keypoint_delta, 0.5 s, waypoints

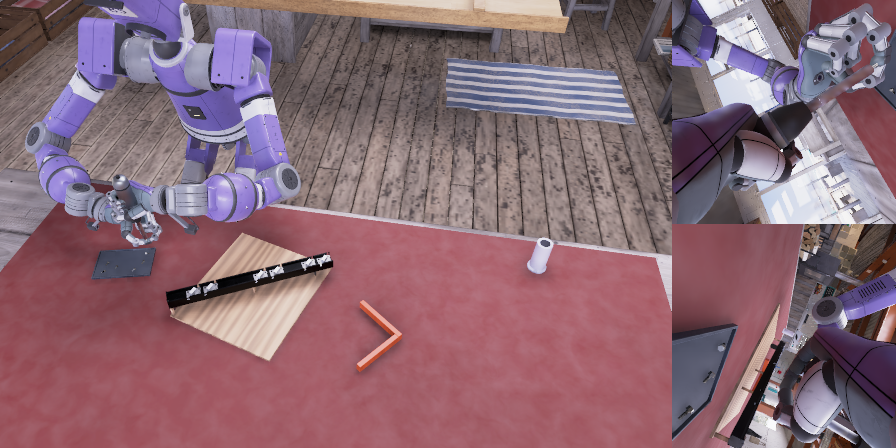R -476 1002 956, 53 26 -81, 84 0 55, 0, tips 18 40 106, 20 50 107, 7 45 64, -10 42 57. L -534 860 910, -88 22 -43, 44 -1 -90, 0, tips 36 -65 102, 19 -36 71, 6 -35 70, -9 -31 65. Base. Camera 1082, 0 70 72, 100 1 0

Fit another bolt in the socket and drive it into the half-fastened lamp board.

R496481490475544502505546522t499482501i497522501m500500506r500499508 L548483501522500469517501466t497494496i502492485m500493485r498489487
